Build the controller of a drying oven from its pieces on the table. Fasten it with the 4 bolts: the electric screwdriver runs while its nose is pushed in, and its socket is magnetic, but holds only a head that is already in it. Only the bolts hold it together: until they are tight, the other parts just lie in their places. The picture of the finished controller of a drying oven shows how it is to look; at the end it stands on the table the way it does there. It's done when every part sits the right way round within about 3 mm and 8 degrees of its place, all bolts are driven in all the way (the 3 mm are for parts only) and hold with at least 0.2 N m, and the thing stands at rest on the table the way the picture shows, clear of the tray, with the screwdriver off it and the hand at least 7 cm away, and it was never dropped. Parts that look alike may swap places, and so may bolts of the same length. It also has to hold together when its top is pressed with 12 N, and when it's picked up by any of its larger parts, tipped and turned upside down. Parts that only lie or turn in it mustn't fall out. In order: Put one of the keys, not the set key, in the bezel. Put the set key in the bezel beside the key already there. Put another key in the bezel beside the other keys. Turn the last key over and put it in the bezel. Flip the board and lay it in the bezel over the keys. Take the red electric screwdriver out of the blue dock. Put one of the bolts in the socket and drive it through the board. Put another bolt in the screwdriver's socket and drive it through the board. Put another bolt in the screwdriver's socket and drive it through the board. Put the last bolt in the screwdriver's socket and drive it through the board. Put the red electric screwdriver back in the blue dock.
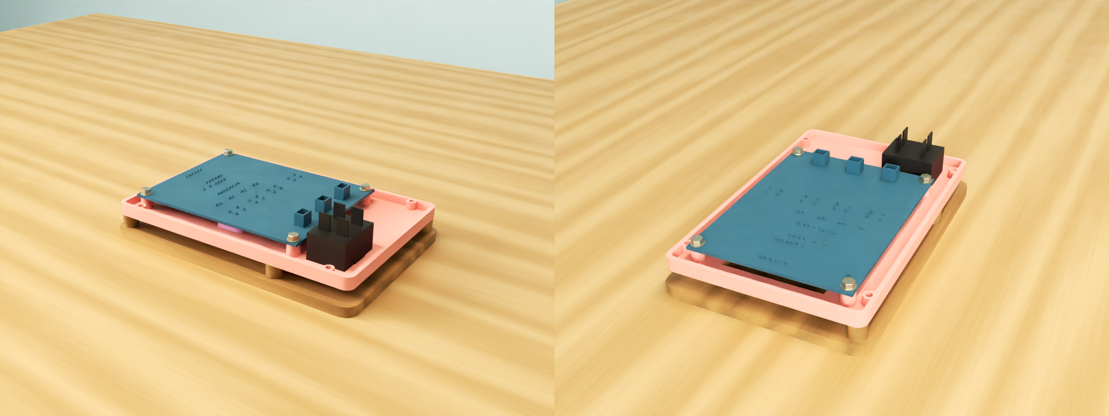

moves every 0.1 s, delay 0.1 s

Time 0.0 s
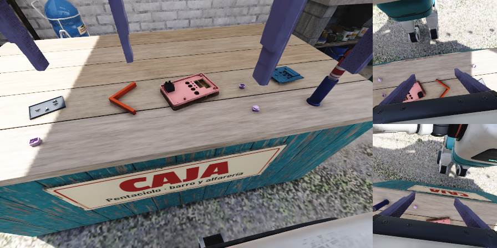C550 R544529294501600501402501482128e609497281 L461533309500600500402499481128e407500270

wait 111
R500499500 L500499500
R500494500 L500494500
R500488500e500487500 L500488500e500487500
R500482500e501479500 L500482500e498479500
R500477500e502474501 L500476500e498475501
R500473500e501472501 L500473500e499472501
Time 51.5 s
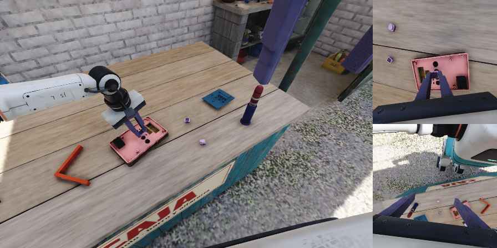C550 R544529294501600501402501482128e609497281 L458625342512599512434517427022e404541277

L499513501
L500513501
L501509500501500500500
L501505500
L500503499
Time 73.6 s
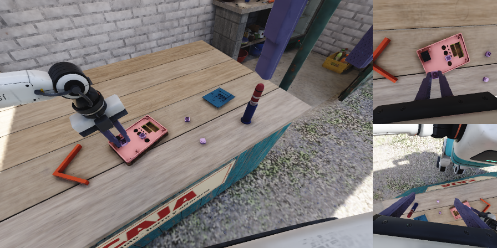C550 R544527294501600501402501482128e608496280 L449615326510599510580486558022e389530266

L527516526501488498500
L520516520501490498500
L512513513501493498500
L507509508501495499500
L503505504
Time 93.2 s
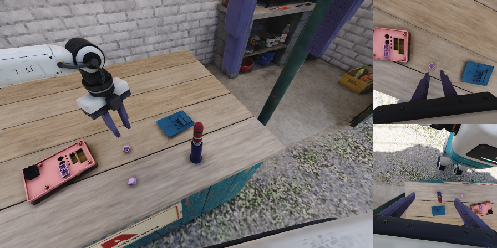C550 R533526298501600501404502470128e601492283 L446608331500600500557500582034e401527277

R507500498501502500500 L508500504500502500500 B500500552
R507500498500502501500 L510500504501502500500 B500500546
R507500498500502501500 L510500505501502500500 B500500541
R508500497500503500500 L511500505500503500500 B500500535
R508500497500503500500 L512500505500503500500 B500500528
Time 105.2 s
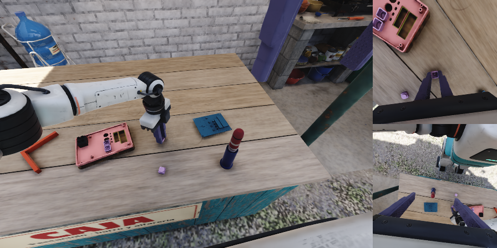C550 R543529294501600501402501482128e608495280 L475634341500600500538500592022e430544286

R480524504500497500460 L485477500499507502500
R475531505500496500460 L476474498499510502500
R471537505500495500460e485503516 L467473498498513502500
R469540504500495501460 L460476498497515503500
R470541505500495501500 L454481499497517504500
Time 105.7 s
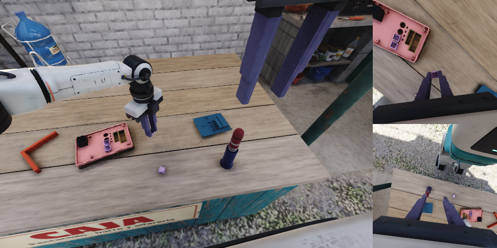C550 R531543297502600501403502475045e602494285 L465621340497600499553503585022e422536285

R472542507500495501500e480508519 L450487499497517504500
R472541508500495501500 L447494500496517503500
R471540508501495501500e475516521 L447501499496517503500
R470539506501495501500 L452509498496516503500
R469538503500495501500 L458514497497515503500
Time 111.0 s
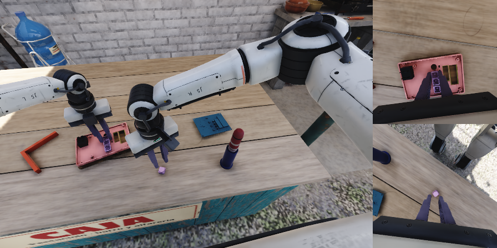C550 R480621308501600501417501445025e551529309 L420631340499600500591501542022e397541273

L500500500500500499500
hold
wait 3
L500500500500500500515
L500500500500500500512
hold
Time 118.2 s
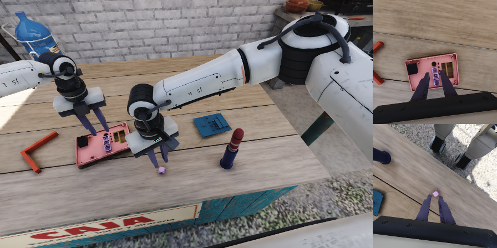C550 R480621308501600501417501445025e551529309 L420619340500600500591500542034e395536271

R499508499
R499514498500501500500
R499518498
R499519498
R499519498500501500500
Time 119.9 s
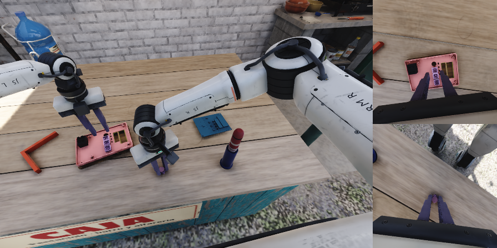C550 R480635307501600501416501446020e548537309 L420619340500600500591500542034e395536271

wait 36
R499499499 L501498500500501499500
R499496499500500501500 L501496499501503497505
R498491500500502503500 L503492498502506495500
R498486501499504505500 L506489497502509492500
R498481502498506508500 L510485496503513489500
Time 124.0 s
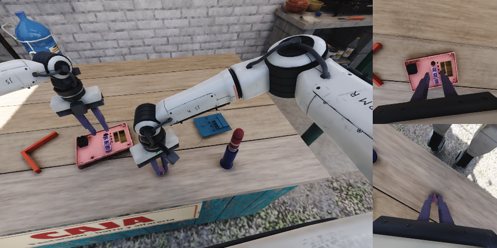C550 R480633307499600501415500447020e550536309 L421617339505600501593495538034e393535269

R498477502496508511500 L511483494505516486497e483498484
R497474502495511514500 L514481491507519485500
R496471504493514517500 L515478490509520484500
R496469504491515519500 L516477489510520483500
R496468504490514520500 L516477490511520483500
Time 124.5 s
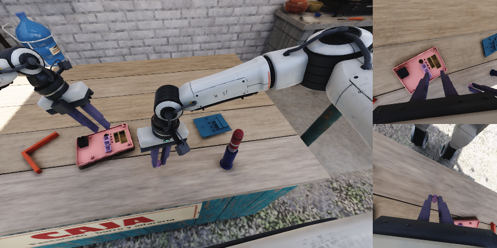C550 R478621309476597497410476464020e567533310 L427608336531595506595469505036e384536260

R497469504489514520500 L516478490512519484500
R498469505488514520500e542509489 L516478490513518484500
R498468506487513520500 L517478489515517484500
R496467505486512519500 L518477489516517484500
R495468505484511519500 L518476489518516484500e492507482
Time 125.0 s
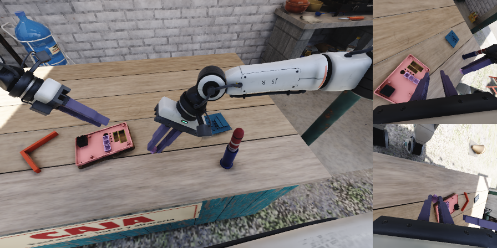C550 R477602311440579489421439497020e591536305 L436594330561578511576446463036e376540249

R495468506484510519500 L517476490518514485500
R496467506483510519500 L516477490519513485500
R496467505482509519500 L517479489520513485500
R496466506482507518500 L518478490521511485500
R497466506481506518500 L517477491522510485500
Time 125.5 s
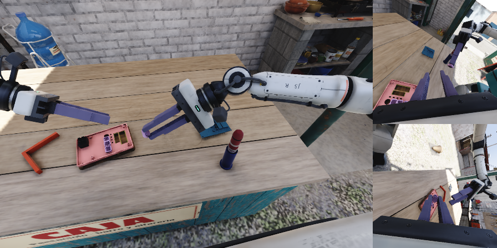C550 R475586314414548484449420532018e602549297 L446583324584552515545449427036e372548240

R496467505481505518500 L516477491523509486500
R494469504483503517500 L516477490523507486500
R493473503485502515500 L515478490522505486500
R494478503487501512500 L514480490522504487500
R496485502491501509500 L513483493519503489500
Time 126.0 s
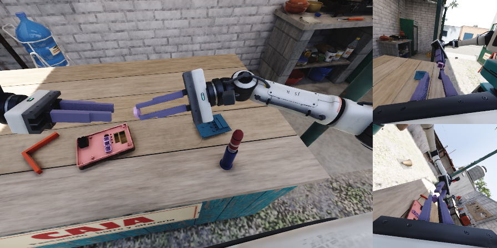C550 R472569316403513481478424561018e603562293 L455570318596521518522476406036e371555233

R496490500494500506500 L511487495515502491500
R497495500497500503500 L509492497511501493500
R498499500499500501500 L506495499507500495500
L504497499504500497500e499502501
R500500500e502499502
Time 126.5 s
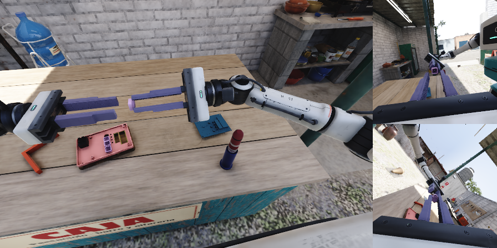C550 R471564317402502481485429569018e601566292 L460564316598501518518498402036e373562231

hold
hold
hold
hold
hold
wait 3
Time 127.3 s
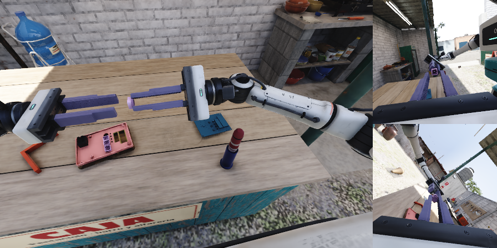C550 R471563317402502481485429569018e601565292 L460562315598499518518499402036e372560231

hold
L501500501
L503500501
L505500501501500500500
L508500502502500501500
L510500502502500501500
L511499502502500500500
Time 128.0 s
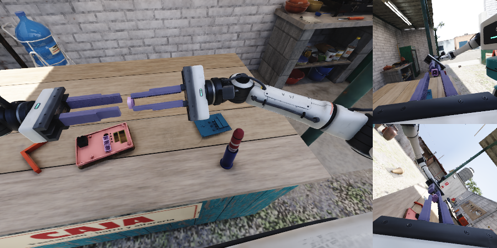C550 R471563317402502481485429569018e601565292 L463562316598500518518501402036e373561232

L510500502
L508500502
L506500501
L504500501
hold
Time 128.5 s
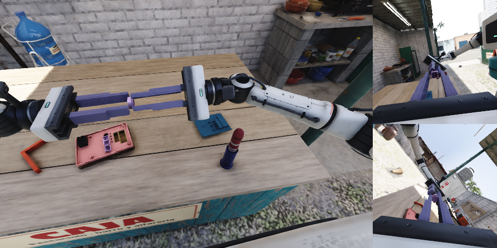C550 R471563317402502481485429569018e601565292 L468562317598499518518503402036e374562235

hold
L500501500500500500464
hold
L500500500
hold
hold
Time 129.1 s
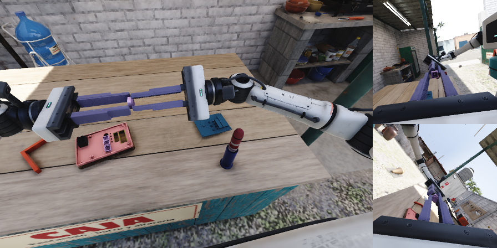C550 R471563317402502481485429569018e601565292 L468562317598499518518503402035e374562235

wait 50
R500500500500500500514
hold
hold
hold
hold
hold
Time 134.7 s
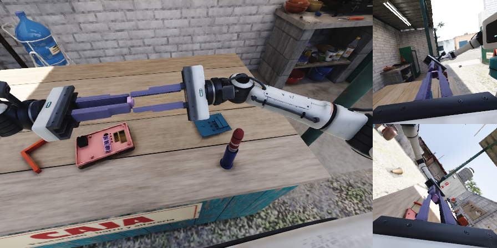C550 R471563317402502481485429569033e601565292 L468562317598499518518503402022e374562235

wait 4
R501500500
R503500501
R505500501 L499500500
R510502503500500498500 L496500500501500501500
R515504505499500496500 L492502500502500503500
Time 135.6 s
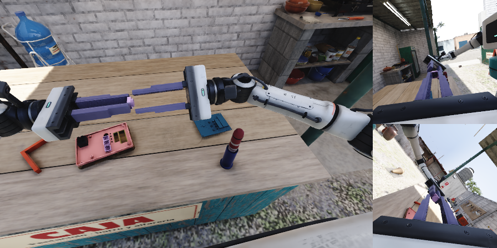C550 R472563317402502481485429569032e602565292 L468562317598499518518503402022e374562235

R521509509498500493500 L487507501503500506500
R526514513498500488540 L484511503506500510500
R529519518497501483540 L481516505509501514500
R531524520496502480540 L478521508510502518500
R533528523496503476540 L476526511512503521500
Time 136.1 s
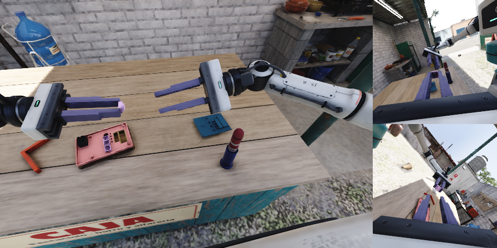C550 R486570324404522482472437573032e609556290 L459568319597515518515517403022e373559234

R533531524496503473540 L476529514514505523500
R533532525496504472540e496471509 L476531515514506524500
R532533526496506473540 L475531516513507524500
R531533527497507473537 L474532516512508524500
R531533527497507473500 L473533516512510524500e506490518
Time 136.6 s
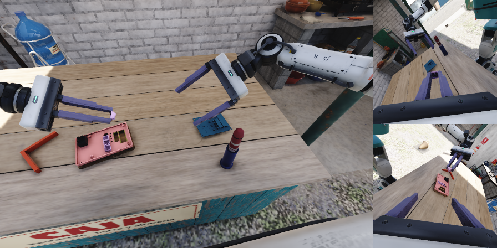C550 R504587338424564486453463580121e609542294 L446584326585550516491544410022e374555241

R531533528498508473500 L473532516511511524500
R531533528500509473500 L474530516510512524500
R532534528501509473500 L475531515509513524500
R533534528501509473500e472487514 L476531515509514524500
R530532524502509475500 L477531516508515524500e513495520
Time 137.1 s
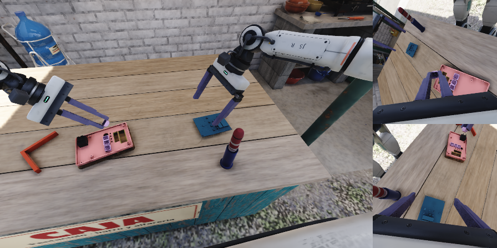C550 R522605353463593492455490589128e598534301 L432602335559580512451547427022e379551252

R526529519503509477500e473495511 L477532516506515523500
R521525515503508481500 L478532515504515521500
R515517514503506486500 L480527514503514520500
R512515509502504490500 L485525510502512517500
R508509506502502493500 L490518507502510513500
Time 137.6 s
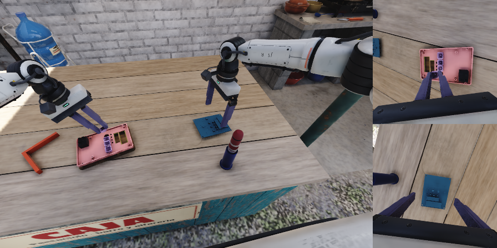C550 R534619362497600498467501594128e584534307 L421620343527596508418527450022e388550263

R504505502 L493513504501507509500
L496508502500504505500
R500500500500500500500 L498504501
L500501500500500501500
hold
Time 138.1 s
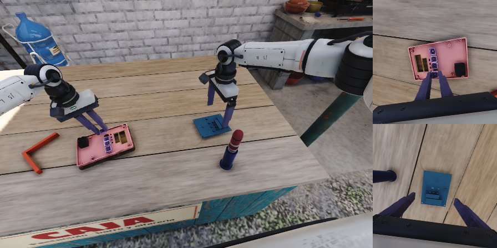C550 R536621363501600500468501595128e582534308 L418625344516599507411517458022e392550267

hold
hold
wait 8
L500503500
L501507501
L501511501
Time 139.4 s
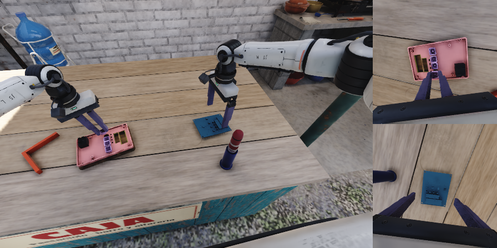C550 R535621363501600500468501595128e582534308 L418626344516599507411517458022e392551267

L500513501
L499511501
L500507501
L500504500
L499504500
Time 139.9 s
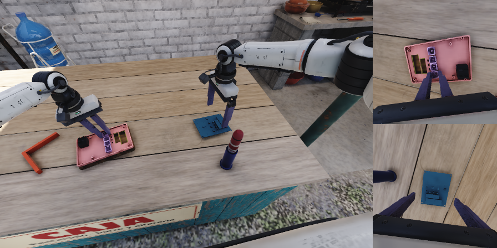C550 R535621363501600500468501595128e582534308 L419631345516599507411517458022e394553268

L499504499
R500501501 L498504499
hold
L497505499
L497505499499500503500
L497505499498500505500
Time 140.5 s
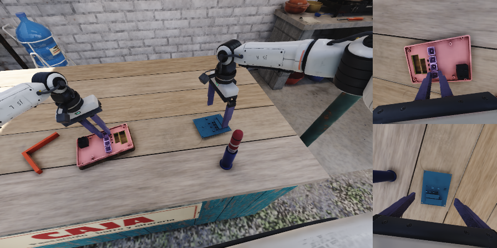C550 R536621363501600500468501595128e581534308 L418631345516598507411518458022e394553268

L497505499497500506500
L498505500497499507500
L499503500497499507500
L499503500498500505500
L499503500498500504500
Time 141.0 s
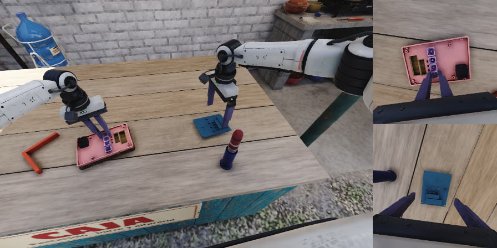C550 R535621363501600500468501595128e581534308 L418632345506600502410506457022e398552271

L499503500498500504500
L500503500
L500503500499500502500
hold
hold
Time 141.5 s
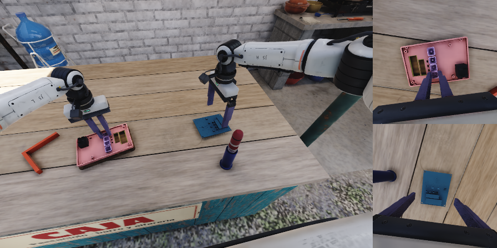C550 R536621363501600500468501595128e582534308 L419632345500600499409500458022e401551274

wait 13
L500503500500500500515
L500503500500500500512
hold
hold
hold
hold
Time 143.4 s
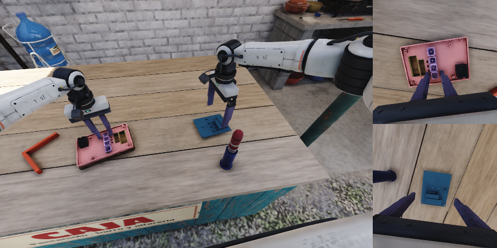C550 R536621363501600500468501595128e582534308 L419632344500600499409499457034e401552274

hold
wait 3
L500498500
L500494500
L500487500
L500479500
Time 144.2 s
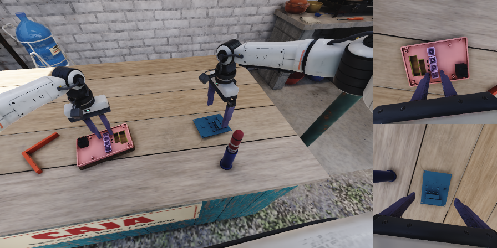C550 R536621363501600500468501595128e582534308 L419631345500600499409500458034e401551273

L499476500
L499480500
L500487500500500500500
L500494499
hold
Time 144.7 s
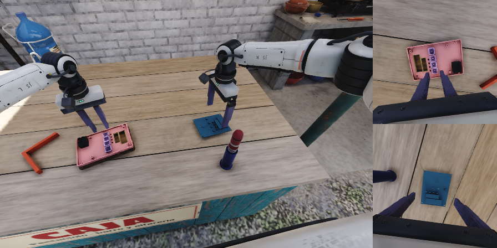C550 R536621363501600500468501595128e582534308 L419621345500600500409500458034e399546273

hold
hold
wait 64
R500501500
R500505499499500501500
R499511499499500502500
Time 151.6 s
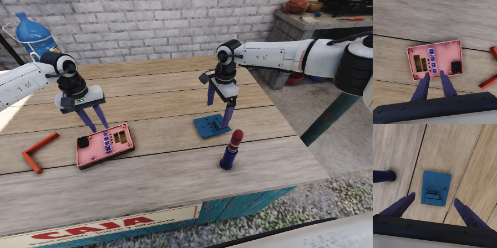C550 R536621363501600500468501595128e582534308 L418621344500600500409500458034e398546273

R499518500499500503500
R499522500499500504500
R499524499499499504500
R499521499499499503500
R499516500
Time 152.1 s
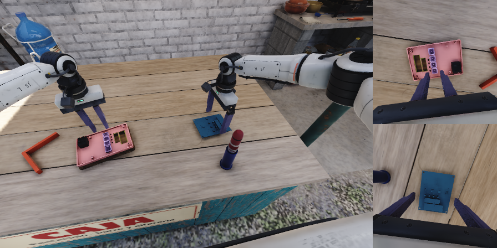C550 R535632362495600497467501595128e582541307 L418621344500600500409500458034e398546273

R499512500
R500508501
R501505500
hold
R500500500
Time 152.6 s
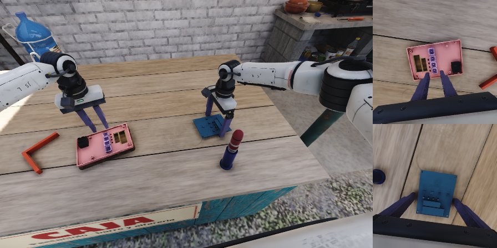C550 R535637362495600497467501594128e580544307 L418621344500600500409500458034e398546273

hold
R500500500500500500460
R500500500500500500460
R500500500500500500460
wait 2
R500500500500500500460
R500500500500500500490
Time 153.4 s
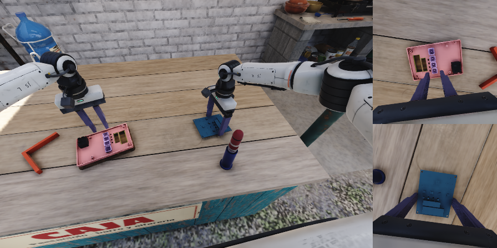C550 R535637363495600497467501594111e580544307 L418621344500600500409500458034e398546273

R500500500500500500490
R500500500500500500490
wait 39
R500499500
R500497500 L502497500500498498500
R500494500500500501500 L505493499501496496540
R497488498499501503500 L508488497501494493540
R494481495499501506500 L512483494501491489540
R489473491498501510500 L516479493501488485540
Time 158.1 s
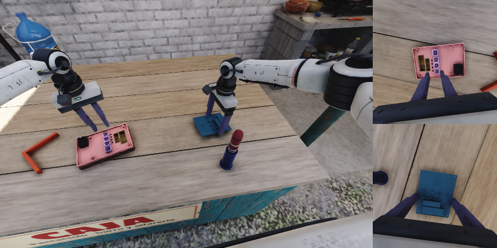C550 R534633362491600496468501595111e582543307 L421617344508600501413507451034e396546271

R485467487497501514500 L522475492501485482540
R480462482495501518500 L527471489500484479540
R476459477494502522500 L529468486498483477540
R472459474494503525500 L530467485496483476537
R469461473493502526500e528504484 L531467485495484476500
